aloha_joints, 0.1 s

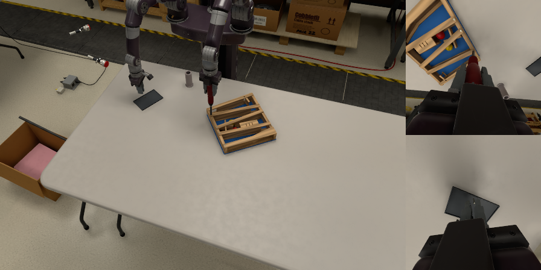R joints 15 51 23 90 0 16 71, 443 -291 55, 0 0 -100, -100 -7 0, 10. L joints -5 34 15 89 1 41 -1, 505 150 225, 3 -1 -100, -9 -100 1, 34. Torso joints 752. Base. Camera 1620 533 1372, -58 -23 -78, -32 95 -4
[-0.083, 0.590, 0.259, 1.554, 0.011, 0.707, -0.013, 0.36, 0.261, 0.882, 0.395, 1.575, 0.003, 0.286, 1.237, 0.11, 0.752, 0.000, 0.000, 0.000]

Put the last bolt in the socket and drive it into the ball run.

[-0.085, 0.594, 0.266, 1.558, 0.001, 0.689, -0.004, 0.26, 0.260, 0.882, 0.394, 1.574, 0.002, 0.288, 1.238, 0.11, 0.751, 0.000, 0.000, 0.000]
